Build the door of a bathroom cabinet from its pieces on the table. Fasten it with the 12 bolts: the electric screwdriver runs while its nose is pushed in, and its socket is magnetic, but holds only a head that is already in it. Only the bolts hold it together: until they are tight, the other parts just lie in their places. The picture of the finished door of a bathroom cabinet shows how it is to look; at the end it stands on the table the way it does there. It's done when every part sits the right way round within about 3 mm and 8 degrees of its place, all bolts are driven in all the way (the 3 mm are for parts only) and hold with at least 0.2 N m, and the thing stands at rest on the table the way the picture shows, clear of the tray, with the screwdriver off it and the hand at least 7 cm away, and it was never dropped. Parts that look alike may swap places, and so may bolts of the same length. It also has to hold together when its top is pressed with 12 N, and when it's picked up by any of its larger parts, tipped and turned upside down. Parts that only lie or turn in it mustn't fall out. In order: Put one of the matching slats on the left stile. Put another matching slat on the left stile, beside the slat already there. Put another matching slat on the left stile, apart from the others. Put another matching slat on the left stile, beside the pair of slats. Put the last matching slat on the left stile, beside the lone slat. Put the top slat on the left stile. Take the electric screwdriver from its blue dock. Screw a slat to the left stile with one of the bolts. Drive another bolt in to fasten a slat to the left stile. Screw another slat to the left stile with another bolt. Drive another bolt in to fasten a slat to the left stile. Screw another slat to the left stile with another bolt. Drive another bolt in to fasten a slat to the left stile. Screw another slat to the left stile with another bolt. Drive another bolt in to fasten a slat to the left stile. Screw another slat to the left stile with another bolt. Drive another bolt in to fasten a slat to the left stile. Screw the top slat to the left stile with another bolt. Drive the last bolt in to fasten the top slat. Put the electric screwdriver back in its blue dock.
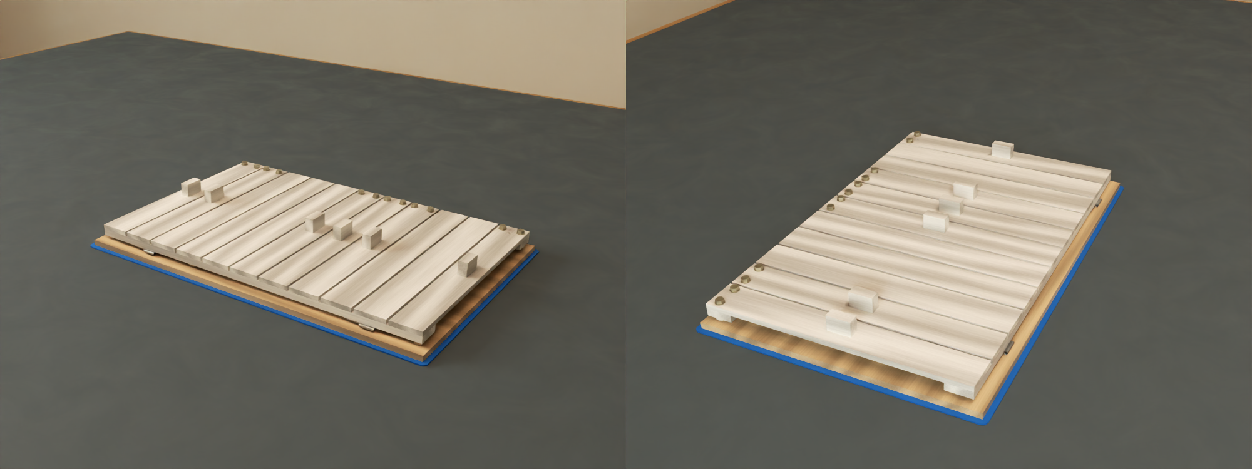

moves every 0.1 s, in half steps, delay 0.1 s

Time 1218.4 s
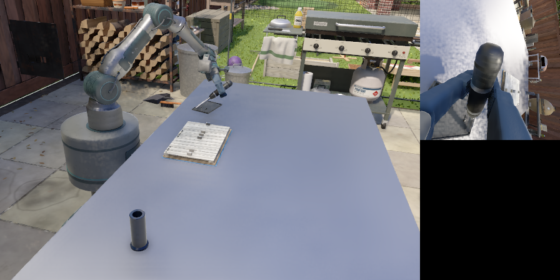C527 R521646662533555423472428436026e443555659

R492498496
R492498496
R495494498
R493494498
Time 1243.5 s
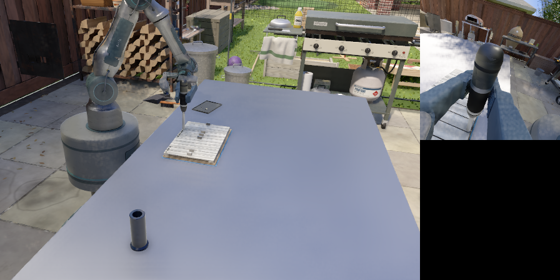C527 R473626583492526404400500509026e427532624

R500506498
hold
hold
R498506498
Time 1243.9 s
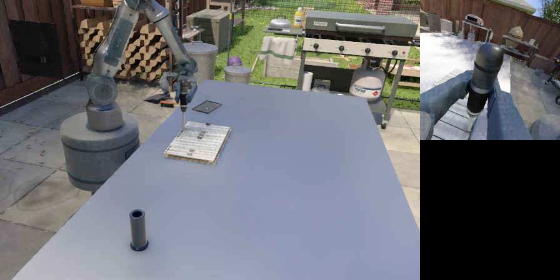C527 R473626582492527404400500509026e428532624

hold
hold
R500506500
hold
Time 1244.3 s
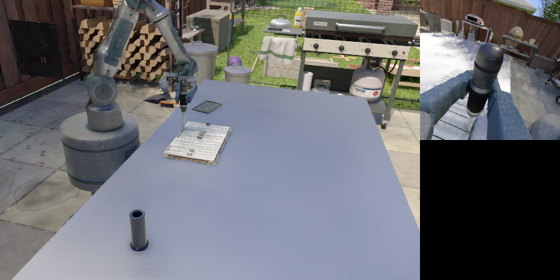C527 R473626582492527404400500509026e428532624

hold
hold
R498506498
hold
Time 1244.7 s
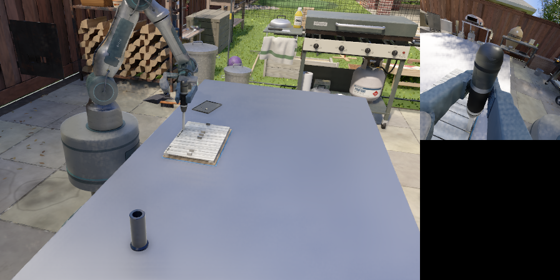C527 R473627583492526404400500509026e428532624

hold
R500508500
hold
hold
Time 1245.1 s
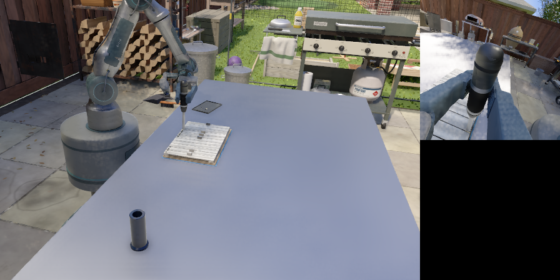C527 R473627583492526404400500509026e428532624

R498508498
hold
hold
hold
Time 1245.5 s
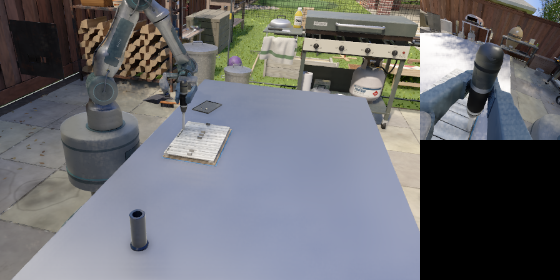C527 R473627582492527404400500509026e428532624

hold
hold
hold
hold
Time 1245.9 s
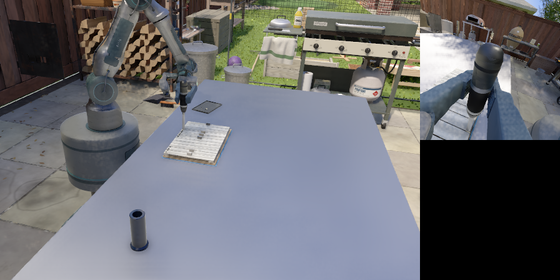C527 R473627582492527404400501508026e428532624

R500506500500500500500
hold
hold
hold
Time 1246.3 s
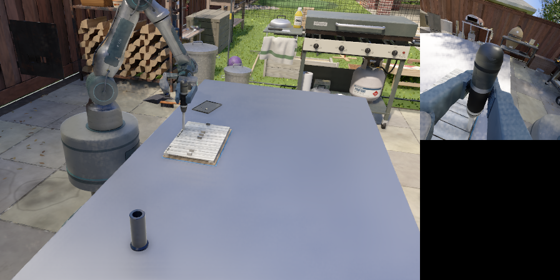C527 R473627583492526404400500508026e428532624

hold
hold
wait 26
R498504498
R498498498
